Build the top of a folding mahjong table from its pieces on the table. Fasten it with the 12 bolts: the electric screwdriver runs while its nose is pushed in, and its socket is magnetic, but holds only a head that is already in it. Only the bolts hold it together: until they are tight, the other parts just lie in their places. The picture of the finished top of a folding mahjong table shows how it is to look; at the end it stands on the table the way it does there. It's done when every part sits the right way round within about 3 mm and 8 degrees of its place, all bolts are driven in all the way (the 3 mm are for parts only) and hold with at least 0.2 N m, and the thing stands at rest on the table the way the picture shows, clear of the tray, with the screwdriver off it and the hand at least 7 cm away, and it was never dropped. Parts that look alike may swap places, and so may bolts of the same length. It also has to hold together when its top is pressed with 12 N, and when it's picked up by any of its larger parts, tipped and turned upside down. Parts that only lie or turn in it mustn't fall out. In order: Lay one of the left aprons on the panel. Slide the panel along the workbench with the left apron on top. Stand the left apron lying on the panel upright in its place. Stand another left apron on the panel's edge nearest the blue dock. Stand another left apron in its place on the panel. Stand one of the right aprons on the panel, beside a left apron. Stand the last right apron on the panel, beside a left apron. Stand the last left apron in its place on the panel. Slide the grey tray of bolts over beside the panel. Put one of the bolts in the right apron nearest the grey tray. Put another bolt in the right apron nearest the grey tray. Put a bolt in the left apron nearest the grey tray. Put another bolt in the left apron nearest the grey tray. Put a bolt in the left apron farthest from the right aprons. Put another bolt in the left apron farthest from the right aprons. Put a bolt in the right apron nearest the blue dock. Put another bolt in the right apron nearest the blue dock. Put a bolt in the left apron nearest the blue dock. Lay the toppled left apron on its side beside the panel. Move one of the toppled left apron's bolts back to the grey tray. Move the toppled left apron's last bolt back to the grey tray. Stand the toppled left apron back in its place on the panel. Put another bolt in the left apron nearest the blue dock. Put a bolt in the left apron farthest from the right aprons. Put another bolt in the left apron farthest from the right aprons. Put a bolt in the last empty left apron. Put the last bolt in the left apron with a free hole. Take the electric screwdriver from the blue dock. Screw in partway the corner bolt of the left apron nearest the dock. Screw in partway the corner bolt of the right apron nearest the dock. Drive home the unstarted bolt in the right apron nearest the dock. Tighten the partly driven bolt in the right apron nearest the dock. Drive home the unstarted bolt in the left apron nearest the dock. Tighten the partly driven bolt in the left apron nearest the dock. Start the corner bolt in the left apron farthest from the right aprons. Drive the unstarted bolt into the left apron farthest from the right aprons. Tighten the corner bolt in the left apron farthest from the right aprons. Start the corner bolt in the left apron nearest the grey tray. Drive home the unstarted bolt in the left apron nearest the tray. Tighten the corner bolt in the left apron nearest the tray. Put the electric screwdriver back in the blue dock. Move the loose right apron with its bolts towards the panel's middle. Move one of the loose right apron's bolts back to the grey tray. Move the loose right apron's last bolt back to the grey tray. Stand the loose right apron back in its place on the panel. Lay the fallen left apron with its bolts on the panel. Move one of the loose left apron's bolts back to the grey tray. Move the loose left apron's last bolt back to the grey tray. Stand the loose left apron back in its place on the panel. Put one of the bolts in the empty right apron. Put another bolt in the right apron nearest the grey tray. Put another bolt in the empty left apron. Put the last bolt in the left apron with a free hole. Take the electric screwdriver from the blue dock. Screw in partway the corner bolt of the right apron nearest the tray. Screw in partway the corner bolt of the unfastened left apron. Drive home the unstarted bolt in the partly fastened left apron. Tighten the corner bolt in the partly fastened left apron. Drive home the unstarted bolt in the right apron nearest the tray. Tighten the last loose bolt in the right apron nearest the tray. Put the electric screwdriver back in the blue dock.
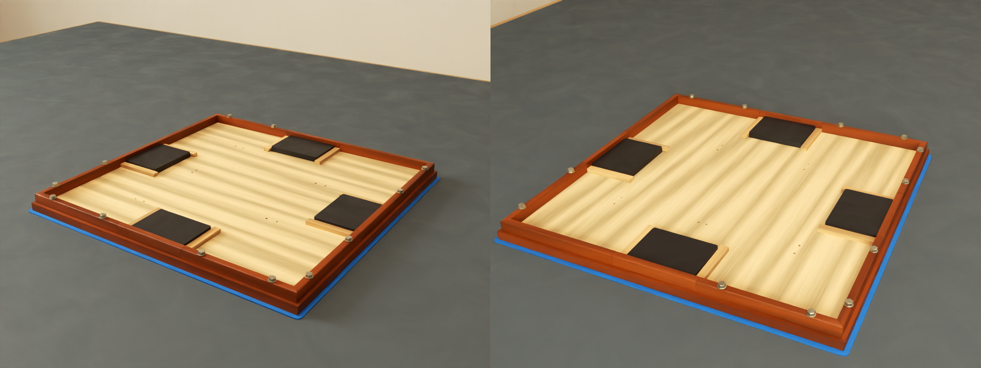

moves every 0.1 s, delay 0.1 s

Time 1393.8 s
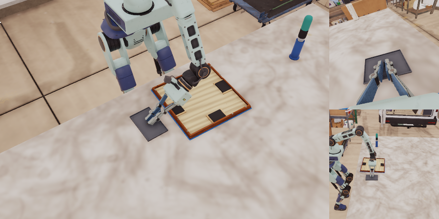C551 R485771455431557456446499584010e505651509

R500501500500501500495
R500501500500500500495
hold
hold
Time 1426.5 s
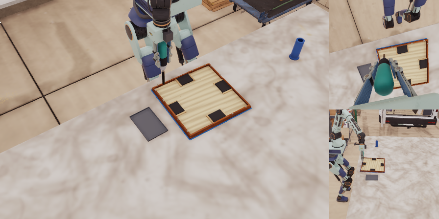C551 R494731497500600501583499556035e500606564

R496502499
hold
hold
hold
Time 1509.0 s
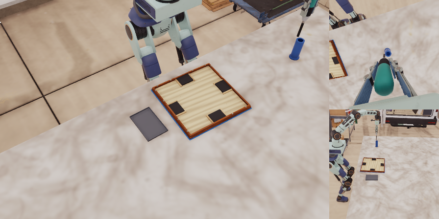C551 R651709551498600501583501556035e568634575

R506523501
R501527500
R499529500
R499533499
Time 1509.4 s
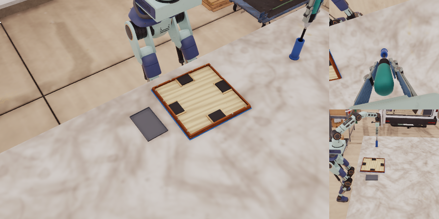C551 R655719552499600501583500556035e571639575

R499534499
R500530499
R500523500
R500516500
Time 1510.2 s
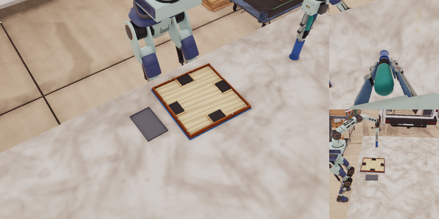C551 R655740552500600501583500556035e574644574

hold
hold
hold
R500501499500500500519
hold
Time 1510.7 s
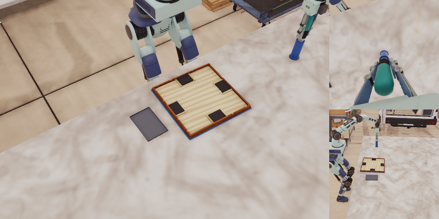C551 R655740552500600501583500556038e574644574

hold
hold
hold
R500497500
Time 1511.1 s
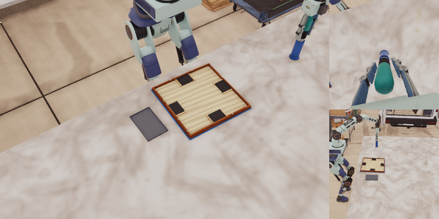C551 R655740552500600501583500556055e574644573

R500493500500500500503
R500484500
R500476500500500500507
R500468500
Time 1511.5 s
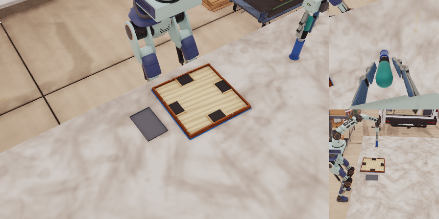C551 R655733552500600501583500556062e573642574

R500464500500500500504
R500462500
R500462499
R500466500500500500503
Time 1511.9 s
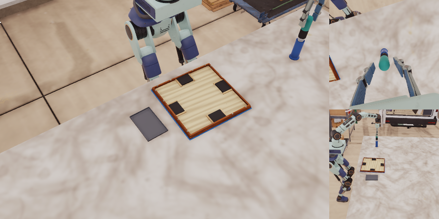C551 R655719552500600501583499556066e571639575

R500472500500500500504
R499480500
R500488500
R500495500
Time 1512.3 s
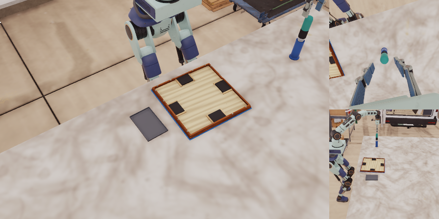C551 R655708552500600501583499556070e570637576

hold
hold
R500500500
hold
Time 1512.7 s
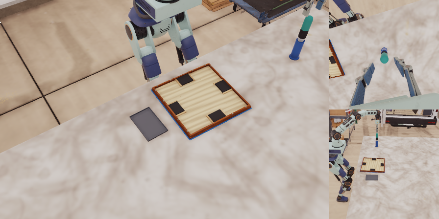C551 R655707552500600501583499556070e570637576

hold
hold
hold
hold
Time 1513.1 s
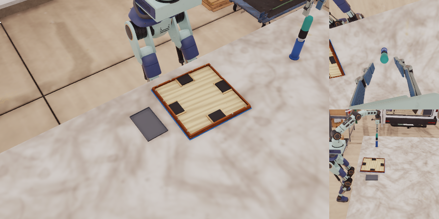C551 R655707552500600501583499556070e570637576

done
